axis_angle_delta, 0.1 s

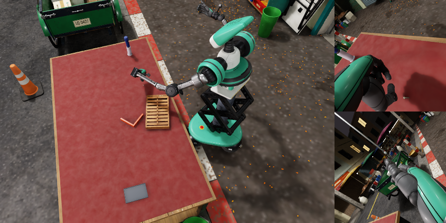R 608 -352 345, 64 76 4, 76 -64 3, 0, tips 64 96 80, 23 80 105, 5 84 111, -13 78 105, -32 68 91. L 594 379 55, 1 -3 -100, -47 88 -3, 2, tips 18 -34 106, 19 -59 108, 7 -43 74, -10 -40 66, -21 -39 59. Base. Camera -503 1253 1579, 39 -41 -83, -74 -67 -2

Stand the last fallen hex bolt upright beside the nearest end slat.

right position: 0.0 0.0 0.0; rotation: -0.03 -1.00 0.08 0.2; thumb: 0.0 0.0 0.0; index: -0.1 -0.1 0.0; middle: 0.0 0.0 0.0; ring: 0.0 0.0 0.0
left position: 0.8 2.6 -0.3; rotation: 0.04 -0.23 -0.97 1.9; gripper: 0.2; thumb: 0.0 0.0 0.0; middle: 0.0 0.0 0.0; ring: 0.0 0.0 -0.1; little: 0.0 0.0 0.0
base: 0.0 0.0 0.0
